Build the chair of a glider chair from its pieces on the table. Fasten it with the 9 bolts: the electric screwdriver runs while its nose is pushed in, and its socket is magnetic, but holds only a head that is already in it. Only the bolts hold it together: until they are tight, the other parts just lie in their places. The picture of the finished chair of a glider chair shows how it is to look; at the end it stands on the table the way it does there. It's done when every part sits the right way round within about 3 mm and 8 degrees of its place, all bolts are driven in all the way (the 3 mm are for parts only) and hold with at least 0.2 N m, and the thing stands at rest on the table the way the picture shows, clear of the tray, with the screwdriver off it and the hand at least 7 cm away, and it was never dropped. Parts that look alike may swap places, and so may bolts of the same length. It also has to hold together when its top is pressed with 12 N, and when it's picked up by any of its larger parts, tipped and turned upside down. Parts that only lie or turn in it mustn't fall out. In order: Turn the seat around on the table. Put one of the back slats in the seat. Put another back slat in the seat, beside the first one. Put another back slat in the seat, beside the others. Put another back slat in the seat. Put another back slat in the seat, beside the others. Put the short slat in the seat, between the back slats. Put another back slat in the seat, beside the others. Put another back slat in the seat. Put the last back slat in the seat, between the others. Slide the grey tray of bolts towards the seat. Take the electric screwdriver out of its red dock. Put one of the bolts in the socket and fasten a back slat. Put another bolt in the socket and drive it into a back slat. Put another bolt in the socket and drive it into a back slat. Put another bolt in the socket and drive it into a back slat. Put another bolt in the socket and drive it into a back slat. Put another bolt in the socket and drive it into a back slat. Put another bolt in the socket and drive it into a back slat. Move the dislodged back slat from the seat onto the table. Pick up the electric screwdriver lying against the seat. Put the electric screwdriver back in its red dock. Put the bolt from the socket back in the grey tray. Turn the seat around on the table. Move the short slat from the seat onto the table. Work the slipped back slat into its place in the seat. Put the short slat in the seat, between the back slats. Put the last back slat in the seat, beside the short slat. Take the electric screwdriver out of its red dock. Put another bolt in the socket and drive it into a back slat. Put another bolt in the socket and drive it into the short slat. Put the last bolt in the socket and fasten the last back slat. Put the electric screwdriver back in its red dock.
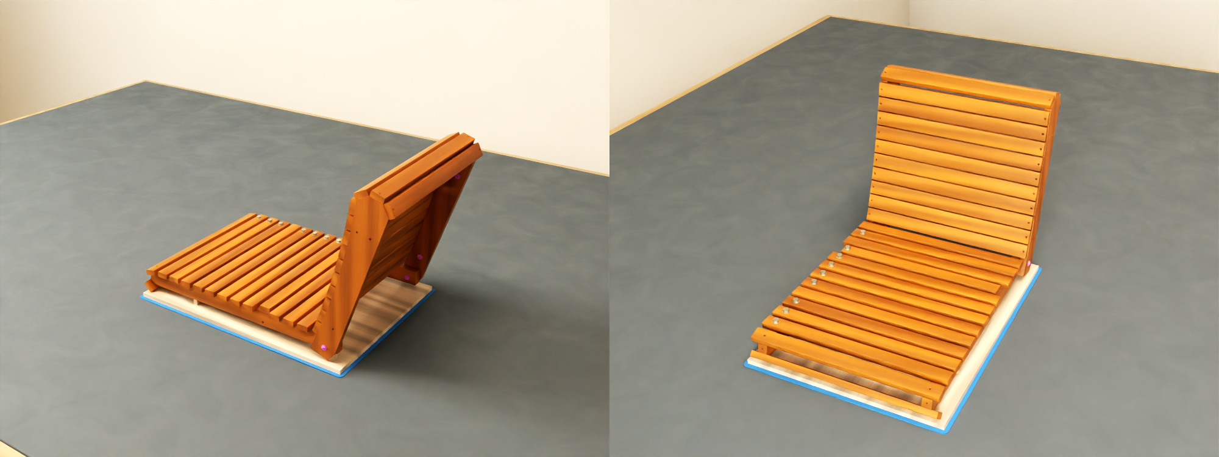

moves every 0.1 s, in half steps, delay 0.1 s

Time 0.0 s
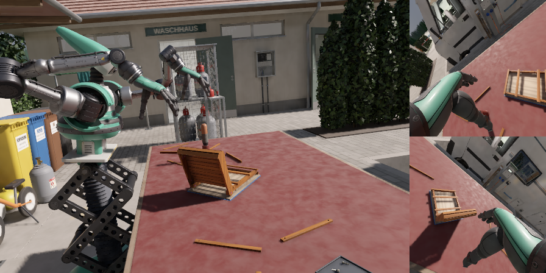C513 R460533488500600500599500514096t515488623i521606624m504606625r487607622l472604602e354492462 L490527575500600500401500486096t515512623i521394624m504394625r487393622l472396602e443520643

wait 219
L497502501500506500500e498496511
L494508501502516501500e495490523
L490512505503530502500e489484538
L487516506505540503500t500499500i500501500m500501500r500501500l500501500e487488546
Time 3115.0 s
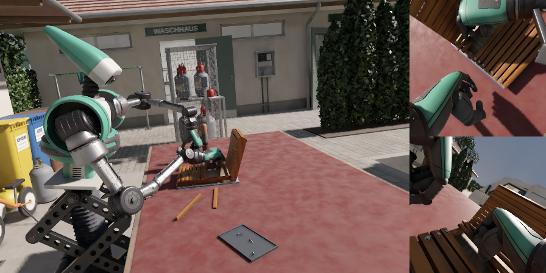C513 R510610567540582540570444544000t521544580i517549625m506543574r490540566l478538560e426601468 L471603593442581510421441518012t517472606i517434608m506457574r490460566l479461559e413532643

hold
hold
hold
Ri500499500
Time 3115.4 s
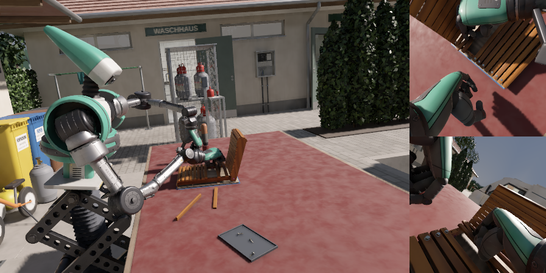C513 R510610567540582540570444544000t521544580i517549625m506543574r490540566l478538560e426601468 L471603593442581510421441518012t517472606i517434608m506457574r490460566l479461559e413532643

hold
hold
hold
hold
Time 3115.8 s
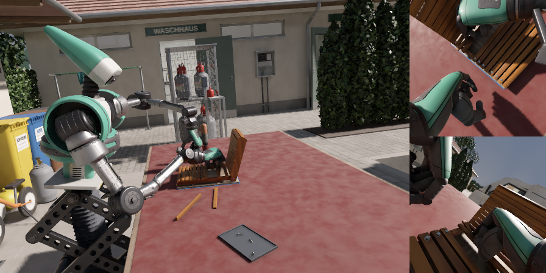C513 R510610567540582540570444544000t521544580i517548624m506543574r490540566l478538560e426601468 L471603593442581510421441518012t517472606i517434608m506457574r490460566l479461559e413532643

hold
hold
hold
hold
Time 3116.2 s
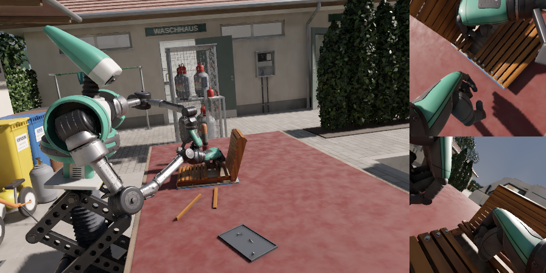C513 R510610567540582540570444544000t521544580i517548624m506543574r490540566l478538560e426601468 L471603593442581510421441518012t517472606i517434608m506457574r490460566l479461559e413532643

hold
hold
hold
hold
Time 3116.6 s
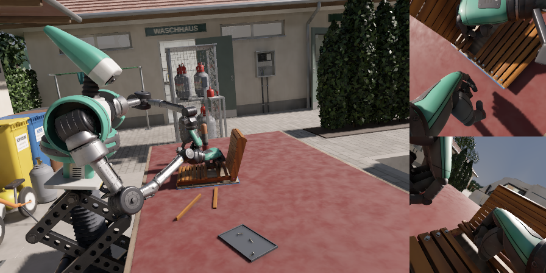C513 R510610567540582540570444544000t521544580i517548624m506543574r490540566l478538560e426601468 L471603593442581510421441518012t517472606i517434608m506457574r490460566l479461559e413532643

hold
hold
hold
hold
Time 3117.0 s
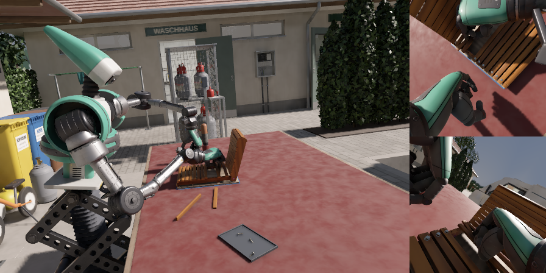C513 R510610567540582540570444544000t521544580i517548624m506543574r490540566l478538560e426601468 L471603593442581510421441518012t517472606i517434608m506457574r490460566l479461559e413532643

hold
hold
hold
hold
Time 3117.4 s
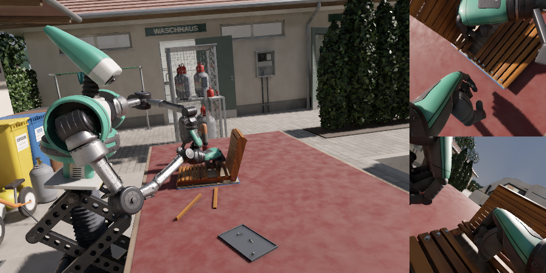C513 R510610567540582540570444544000t521544580i517548624m506543574r490540566l478538560e426601468 L471603593442581510421441518012t517472606i517434608m506457574r490460566l479461559e413532643

hold
hold
hold
hold
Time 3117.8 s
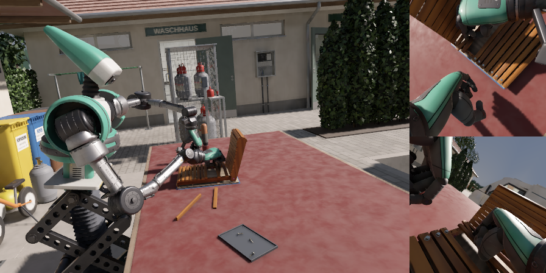C513 R510610567540582540570444544000t521544580i517548624m506543574r490540566l478538560e426601468 L471603593442581510421441518012t517472606i517434608m506457574r490460566l479461559e413532643

Ri500501500
hold
hold
Ri499502501
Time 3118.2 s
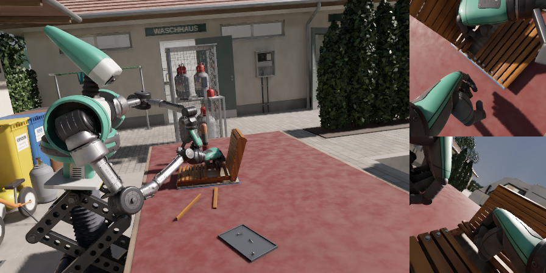C513 R510610567540582540570444544000t521544580i517547624m506543574r490540566l478538560e426601468 L471603593442581510421441518012t517472606i517434608m506457574r490460566l479461559e413532643

hold
hold
hold
hold
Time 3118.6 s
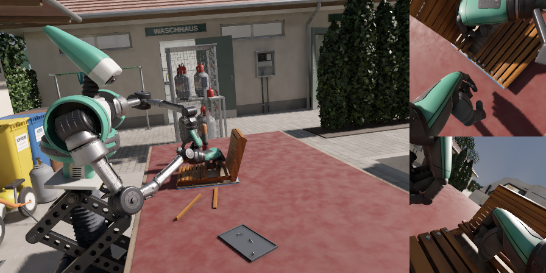C513 R510610567540582540570444544000t521544580i517549625m506543574r490540566l478538560e426601468 L471603593442581510421441518012t517472606i517434608m506457574r490460566l479461559e413532643

hold
Ri500500499
hold
Ri500501500
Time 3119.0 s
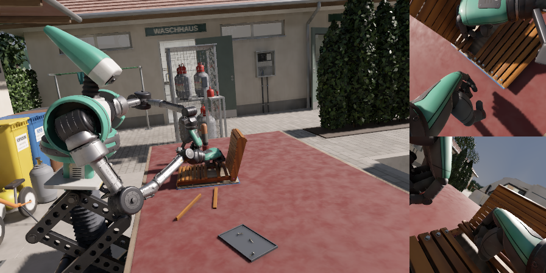C513 R510610567540582540570444544000t521544580i517549624m506543574r490540566l478538560e426601468 L471603593442581510421441518012t517472606i517434608m506457574r490460566l479461559e413532643

Ri499505502
Ri500499500
hold
hold
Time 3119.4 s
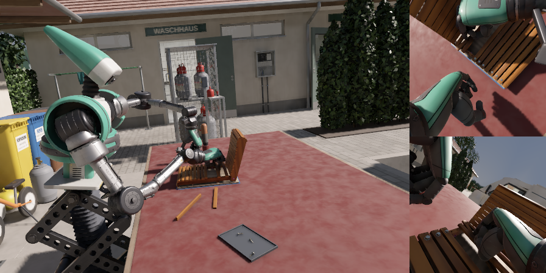C513 R510611567540582540570444544000t521544580i517551625m506543574r490540566l478538560e426601468 L471603593442581510421441518012t517472606i517434608m506457574r490460566l479461559e413532643

Ri500498500
Ri500498500
hold
Ri500498499
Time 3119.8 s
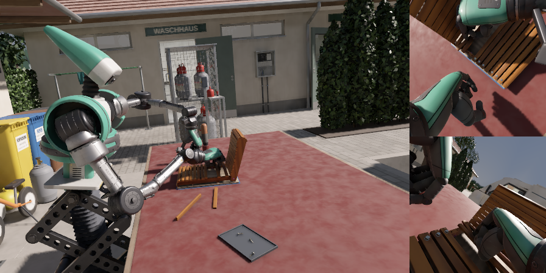C513 R510610567540582540570444544000t521544580i517548625m506543574r490540566l478538560e426601468 L471603593442581510421441518012t517472606i517434608m506457574r490460566l479461559e413532643

hold
hold
hold
hold
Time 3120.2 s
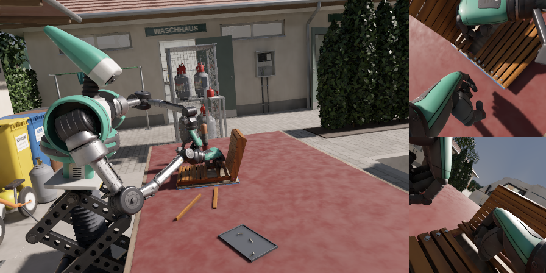C513 R510610567540582540570444544000t521544580i518546624m506543574r490540566l478538560e426601468 L471603593442581510421441518012t517472606i517434608m506457574r490460566l479461559e413532643

hold
Ri500502501
hold
hold
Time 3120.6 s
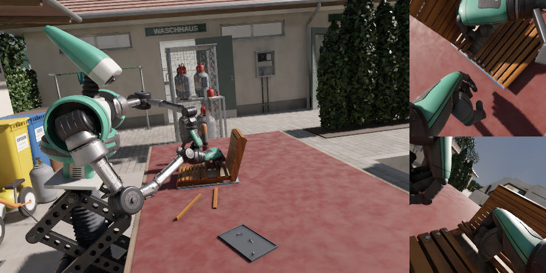C513 R510610567540582540570444544000t521544580i518546624m506543574r490540566l478538560e426601468 L471603593442581510421441518012t517472606i517434608m506457574r490460566l479461559e413532643

Ri499502501
hold
hold
hold
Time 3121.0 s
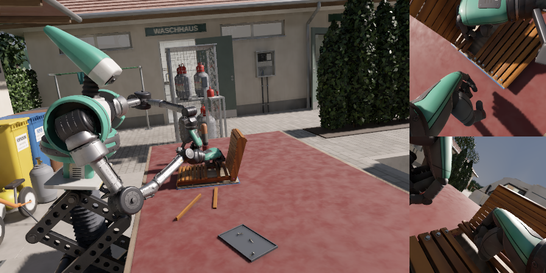C513 R510610567540582540570444544000t521544580i517547624m506543574r490540566l478538560e426601468 L471603593442581510421441518012t517472606i517434608m506457574r490460566l479461559e413532643

hold
hold
Ri499502501
hold
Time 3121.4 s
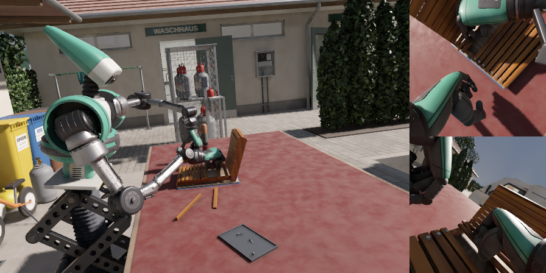C513 R510610567540582540570444544000t521544580i517547624m506543574r490540566l478538560e426601468 L471603593442581510421441518012t517472606i517434608m506457574r490460566l479461559e413532643

hold
hold
hold
R500502500
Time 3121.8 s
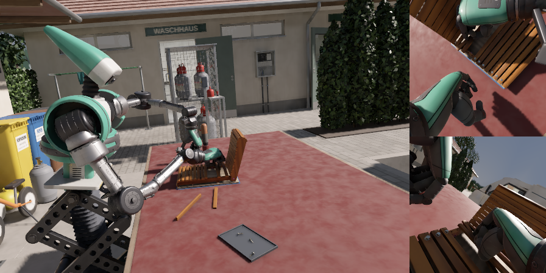C513 R510610567540582540570444544000t521544580i517549625m506543574r490540566l478538560e426601468 L471603593442581510421441518012t517472606i517434608m506457574r490460566l479461559e413532643

Ri500499500
hold
R501502503
R499502504
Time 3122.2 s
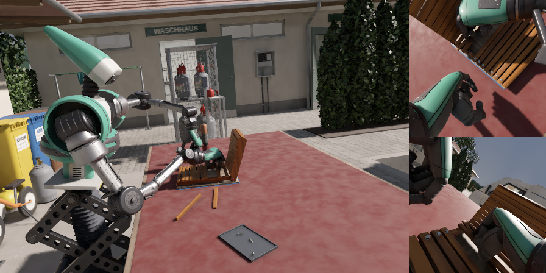C513 R510611567540582540570444544000t521544580i517548625m506543574r490540566l478538560e426601468 L471603593442581510421441518012t517472606i517434608m506457574r490460566l479461559e413532643

R501502506
R501502506i500501500
R500500507
R500500507
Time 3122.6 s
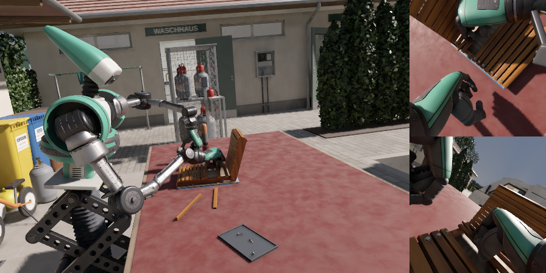C513 R510611568541582540570444544000t521544580i517547624m506543574r490540566l478538560e426601469 L471603593442581510421441518012t517472606i517434608m506457574r490460566l479461559e413532643

R500502507i499503501
R500502507
R500502507
R500502507
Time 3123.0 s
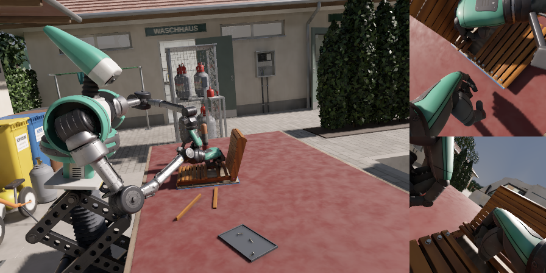C513 R510610569541582540570444544000t521544580i517548625m506543574r490540566l478538560e426601470 L471603593442581510421441518012t517472606i517434608m506457574r490460566l479461559e413532643

R500500507
R500500507
hold
hold
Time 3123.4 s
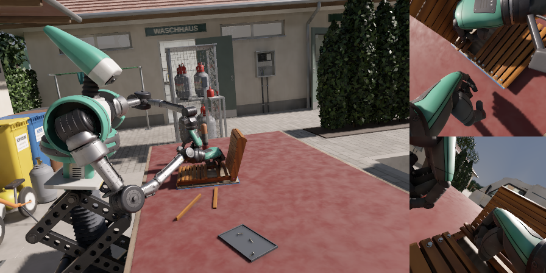C513 R511610570540582540570444544000t521544580i517549625m506543574r490540566l478538560e426601471 L471603593442581510421441518012t517472606i517434608m506457574r490460566l479461559e413532643

hold
hold
hold
hold
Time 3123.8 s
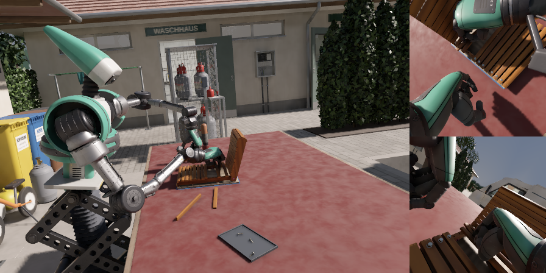C513 R510610570540582540570444544000t521544580i517549625m506543574r490540566l478538560e426601471 L471603593442581510421441518012t517472606i517434608m506457574r490460566l479461559e413532643

Ri500499500
hold
hold
hold
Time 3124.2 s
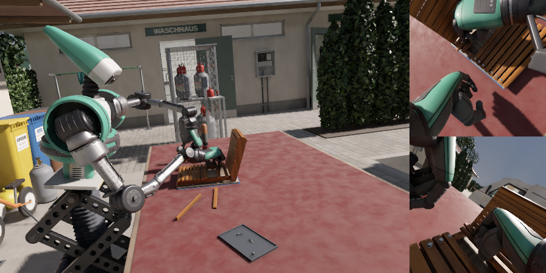C513 R510610570540582540570444544000t521544580i517549625m506543574r490540566l478538560e426601471 L471603593442581510421441518012t517472606i517434608m506457574r490460566l479461559e413532643

hold
hold
hold
Ri500499500
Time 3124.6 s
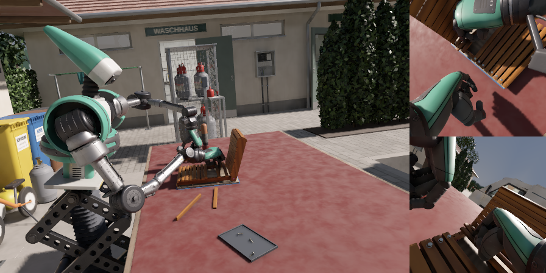C513 R511610570540582540570444544000t521544580i517549625m506543574r490540566l478538560e426601471 L471603593442581510421441518012t517472606i517434608m506457574r490460566l479461559e413532643

Ri500498499
hold
hold
hold
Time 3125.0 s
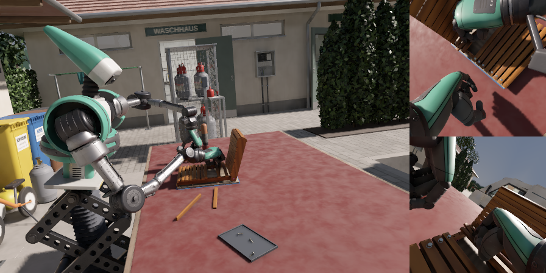C513 R511610570540582541570444544000t521544580i517546624m506543574r490540566l478538560e426601471 L471603593442581510421441518012t517472606i517434608m506457574r490460566l479461559e413532643

hold
hold
hold
hold
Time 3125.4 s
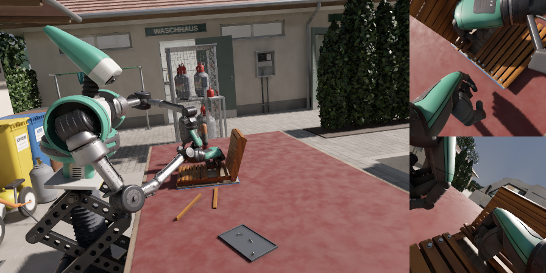C513 R511610570540582541570444544000t521544580i517546624m506543574r490540566l478538560e426601471 L471603593442581510421441518012t517472606i517434608m506457574r490460566l479461559e413532643

hold
hold
Ri500501500
hold
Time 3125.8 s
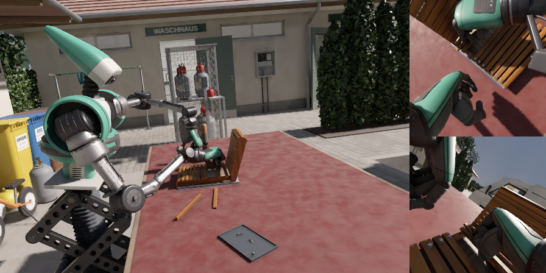C513 R511610570540582541570444544000t521544580i517546624m506543574r490540566l478538560e426601471 L471603593442581510421441518012t517472606i517434608m506457574r490460566l479461559e413532643

hold
hold
Ri500502500
hold
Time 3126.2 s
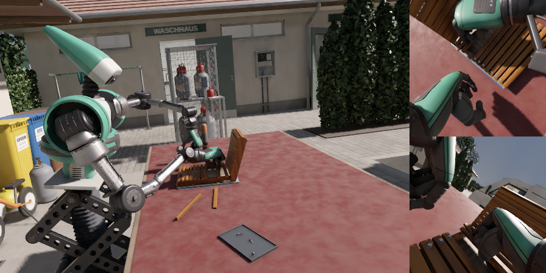C513 R511610570540582541570444544000t521544580i518546624m506543574r490540566l478538560e426601471 L471603593442581510421441518012t517472606i517434608m506457574r490460566l479461559e413532643

hold
Ri499502500
hold
Ri499503500
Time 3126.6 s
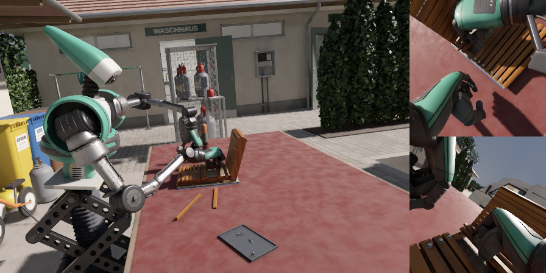C513 R511610570540582541570444544000t521544580i517547624m506543574r490540566l478538560e426601471 L471603593442581510421441518012t517472606i517434608m506457574r490460566l479461559e413532643

hold
hold
Ri499503500
Ri499504500
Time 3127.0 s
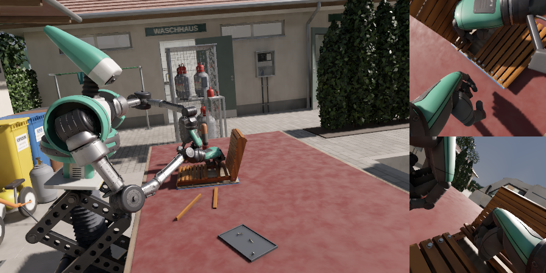C513 R511610570540582541570444544000t521544580i517547624m506543574r490540566l478538560e426601471 L471603593442581510421441518012t517472606i517434608m506457574r490460566l479461559e413532643

hold
Ri499505501
Ri499505501
Ri499506501
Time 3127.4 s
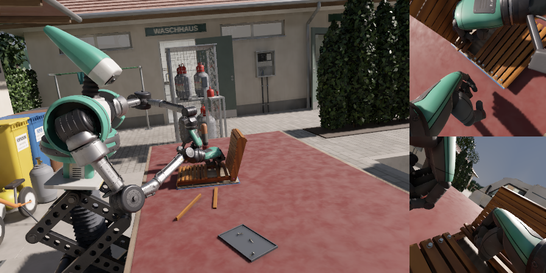C513 R510610570540582540570444544000t521544580i517548624m506543574r490540566l478538560e426601471 L471603593442581510421441518012t517472606i517434608m506457574r490460566l479461559e413532643

Ri499506501
Ri499506501
Ri499507501
hold
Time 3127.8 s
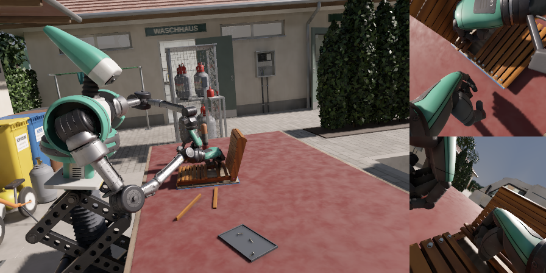C513 R510610570540582540570444544000t521544580i517549625m506543574r490540566l478538560e426601471 L471603593442581510421441518012t517472606i517434608m506457574r490460566l479461559e413532643

hold
Ri499506501
Ri499506501
hold
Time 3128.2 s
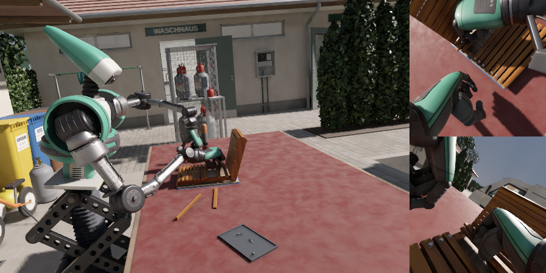C513 R510610570540582540570444544000t521544580i517550625m506543574r490540566l478538560e426601471 L471603593442581510421441518012t517472606i517434608m506457574r490460566l479461559e413532643

Ri499506501
hold
hold
hold
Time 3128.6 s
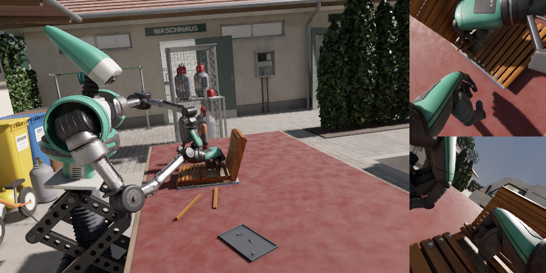C513 R510610570540582540570444544000t521544580i517551625m506543574r490540566l478538560e426601471 L471603593442581510421441518012t517472606i517434608m506457574r490460566l479461559e413532643

hold
hold
hold
Ri499504500
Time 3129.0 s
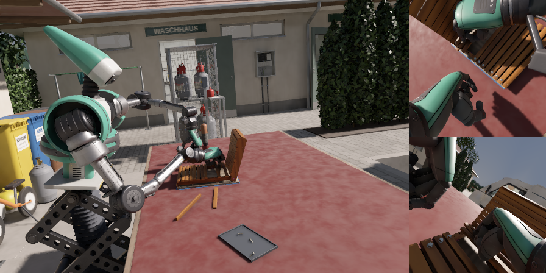C513 R510610570540582540570444544000t521544580i517551625m506543574r490540566l478538560e426601471 L471603593442581510421441518012t517472606i517434608m506457574r490460566l479461559e413532643

hold
hold
hold
hold
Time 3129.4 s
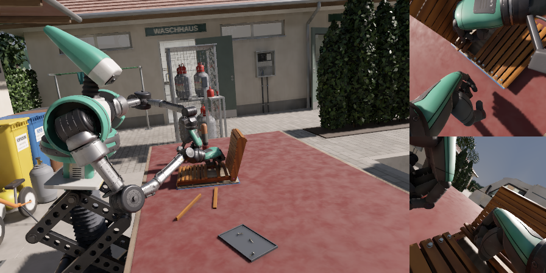C513 R510610570540582540570444544000t521544580i517551625m506543574r490540566l478538560e426601471 L471603593442581510421441518012t517472606i517434608m506457574r490460566l479461559e413532643

hold
hold
hold
hold
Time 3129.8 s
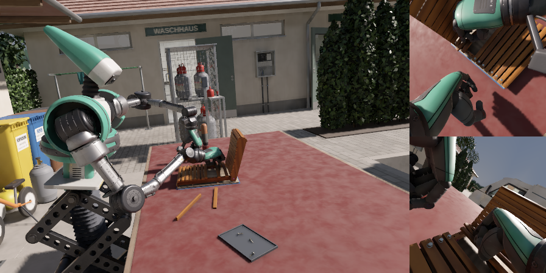C513 R510610570540582540570444544000t521544580i517551625m506543574r490540566l478538560e426601471 L471603593442581510421441518012t517472606i517434608m506457574r490460566l479461559e413532643

hold
hold
hold
hold
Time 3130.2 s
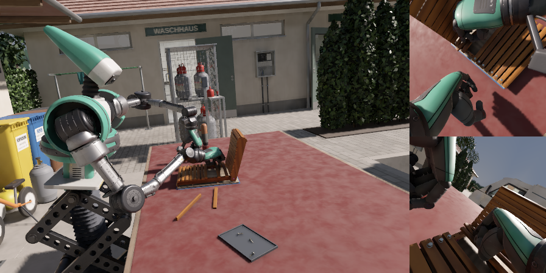C513 R510610570540582540570444544000t521544580i517551625m506543574r490540566l478538560e426601471 L471603593442581510421441518012t517472606i517434608m506457574r490460566l479461559e413532643

hold
Ri499504500
hold
R500502500
